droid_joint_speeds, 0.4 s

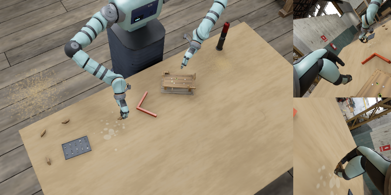R joints 76 85 -86 105 53 -59 81, 567 -420 90, 8 -30 -95, 99 -6 10, 3, tips 13 28 104, 14 50 105, 6 38 52. L joints 106 62 -99 112 -129 9 -125, 524 8 217, 12 -43 -90, -54 73 -42, 18, tips 13 -18 104, 13 -61 105, 6 -36 62. Torso joints 196. Base. Camera 1254 -688 1492, -44 27 -86, 53 85 0

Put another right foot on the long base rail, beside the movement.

[-0.06, 0.24, 0.07, 0.31, -0.35, 0.74, -0.31, 1.00, 0.003, 0.000, 0.002, 0.000, 0.000, 0.000, 0.000, 0.000, 0.000, -0.15, 0.24, 0.23, 0.23, 0.04, -0.48, 0.02, 0.77, 0.000, 0.000, 0.000, 0.000, 0.000, 0.000, 0.000, 0.000, 0.000, 0.003, 0.000, 0.000, 0.000]
